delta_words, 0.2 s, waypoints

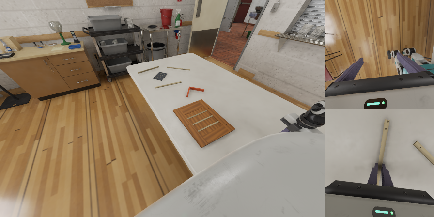R 644 565 292, 0 100 0, 18 0 -98, 13. L -455 188 -33, 0 100 1, 88 -1 47, 128. Base. Head -28 46. Camera 578, 0 72 69, 100 0 0

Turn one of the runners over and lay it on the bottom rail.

R up 2 close 13 L right 0 B500500500
